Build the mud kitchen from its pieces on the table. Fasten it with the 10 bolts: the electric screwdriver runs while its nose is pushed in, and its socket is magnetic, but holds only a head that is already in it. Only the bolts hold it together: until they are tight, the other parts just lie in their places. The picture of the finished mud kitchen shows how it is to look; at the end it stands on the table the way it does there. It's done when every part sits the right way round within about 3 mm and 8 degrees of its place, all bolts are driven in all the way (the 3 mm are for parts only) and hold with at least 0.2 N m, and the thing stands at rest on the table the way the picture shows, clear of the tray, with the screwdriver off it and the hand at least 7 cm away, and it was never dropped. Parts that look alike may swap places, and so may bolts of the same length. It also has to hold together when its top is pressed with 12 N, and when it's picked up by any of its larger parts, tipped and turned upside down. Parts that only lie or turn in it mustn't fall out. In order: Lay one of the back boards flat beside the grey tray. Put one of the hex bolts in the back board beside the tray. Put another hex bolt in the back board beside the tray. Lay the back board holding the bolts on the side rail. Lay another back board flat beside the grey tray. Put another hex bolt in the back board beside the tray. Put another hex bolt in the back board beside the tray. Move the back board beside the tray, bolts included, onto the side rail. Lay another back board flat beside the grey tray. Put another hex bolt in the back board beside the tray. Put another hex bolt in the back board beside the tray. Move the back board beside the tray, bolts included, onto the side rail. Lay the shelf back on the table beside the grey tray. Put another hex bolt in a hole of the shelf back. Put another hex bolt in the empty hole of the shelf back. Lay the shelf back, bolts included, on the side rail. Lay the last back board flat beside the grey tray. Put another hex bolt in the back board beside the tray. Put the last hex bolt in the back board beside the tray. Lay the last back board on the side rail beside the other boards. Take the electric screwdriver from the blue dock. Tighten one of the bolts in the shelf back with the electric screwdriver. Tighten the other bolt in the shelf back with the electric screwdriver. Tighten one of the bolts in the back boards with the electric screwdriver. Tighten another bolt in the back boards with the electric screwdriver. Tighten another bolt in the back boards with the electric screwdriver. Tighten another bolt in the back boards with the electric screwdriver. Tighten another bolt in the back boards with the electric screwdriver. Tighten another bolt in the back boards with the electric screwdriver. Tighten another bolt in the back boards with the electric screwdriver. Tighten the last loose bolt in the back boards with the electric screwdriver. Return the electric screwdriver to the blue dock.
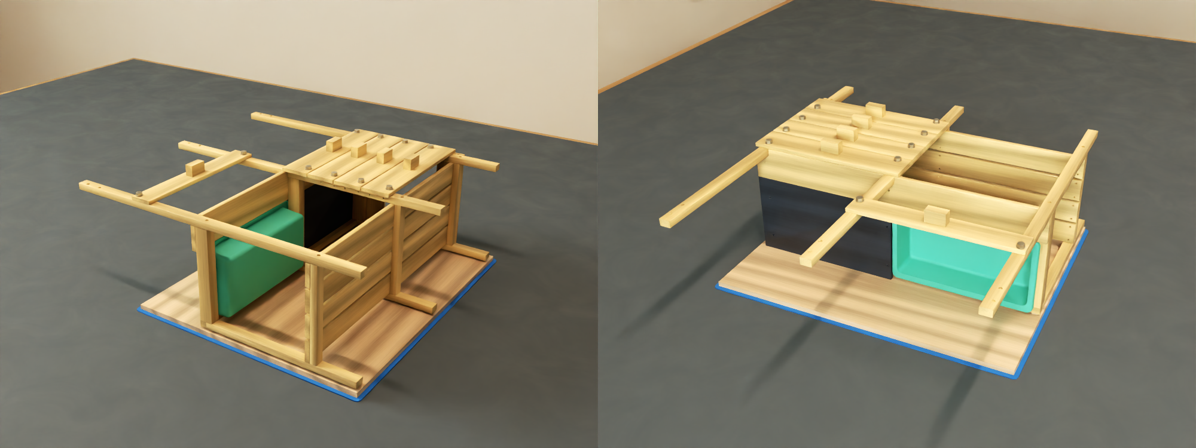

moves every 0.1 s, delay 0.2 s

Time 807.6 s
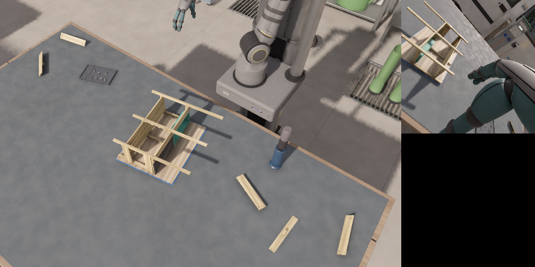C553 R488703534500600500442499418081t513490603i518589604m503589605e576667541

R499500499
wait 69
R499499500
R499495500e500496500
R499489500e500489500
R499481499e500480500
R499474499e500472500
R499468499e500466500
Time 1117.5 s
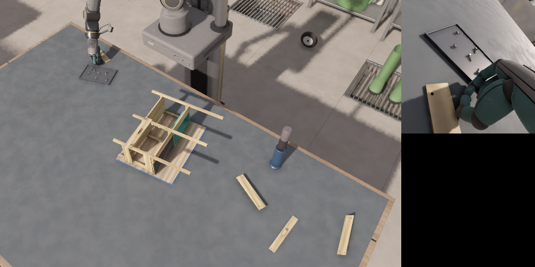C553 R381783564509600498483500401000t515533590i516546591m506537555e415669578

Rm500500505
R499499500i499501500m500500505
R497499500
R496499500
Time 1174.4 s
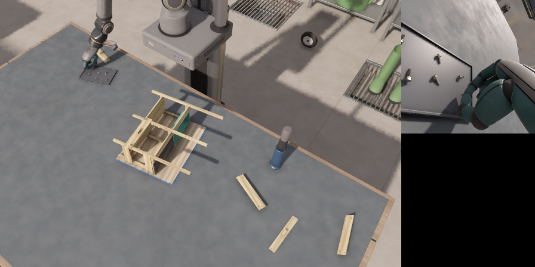C553 R376779552489599512430500428000t515534589i516545591m506537555e423658567

R494493515509483500500
R495494516510482501500e502496517
R495495517510481503500t501502500
R495496517509481504500
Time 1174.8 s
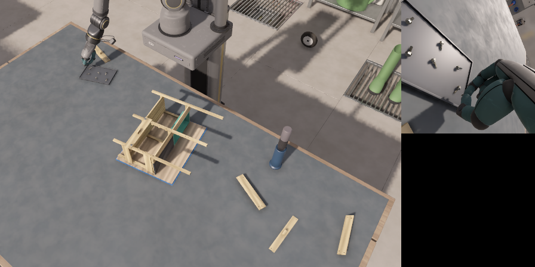C553 R374777556486597519445508417000t515534589i516545591m506537555e423657571

R495496517508481504500
R496496517507481505500
R497496517505482506500
R498496517504482507500t500502499
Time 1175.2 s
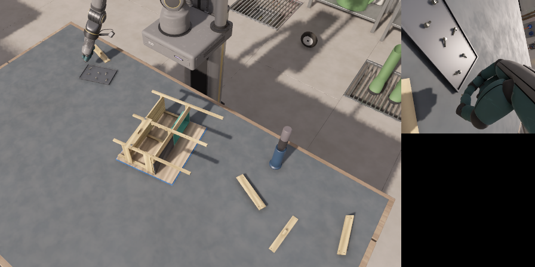C553 R371775563475594525466516407000t515535590i516545591m506537555e424656576

R498496517502481507500
R499496517501481508500
R498497517499480508500
R497496517498480508500
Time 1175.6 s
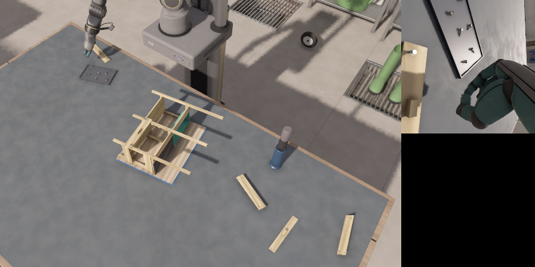C553 R370773569461590521487518402000t515535590i516546591m506537555e424656579

R497496517497480508500
R498496517496481508500
R499497517495481507500
R499497517494481507500
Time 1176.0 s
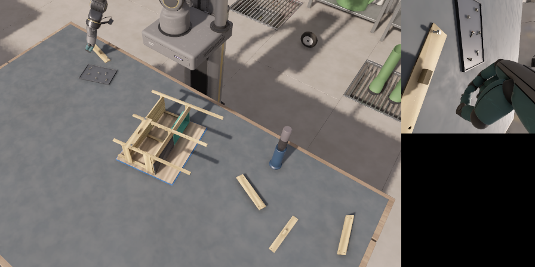C553 R369772574450586509508515401000t515535590i516545591m506537555e423658583

R499497517493481506500
R499497517493481506500
R499497516493482505500
R499497515492482505500
